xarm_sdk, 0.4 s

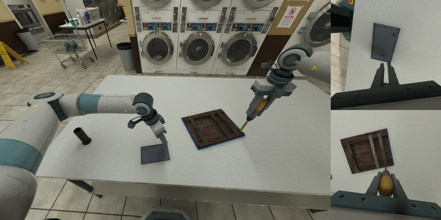R 563 -396 207, 0 1 -100, -1 -100 -1, 35. L 475 29 67, -1 -29 -96, 84 52 -17, 13. Base. Camera 137 3 618, 72 4 -70, 5 -100 0
right.set_servo_cartesian([563.4, -396.1, 207.0, -179.7, 0.1, -0.7])
right.set_gripper_position(231)
left.set_servo_cartesian([475.0, 29.4, 66.9, -170.2, 14.0, 123.9])
left.set_gripper_position(87)
base.move(0.0, 0.0, 0.0)

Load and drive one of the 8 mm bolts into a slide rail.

right.set_servo_cartesian([563.4, -398.7, 203.1, -179.7, 0.2, -0.5])
right.set_gripper_position(167)
left.set_servo_cartesian([450.5, 19.2, 46.8, -179.7, 8.2, 102.5])
base.move(0.0, 0.2, 0.0)
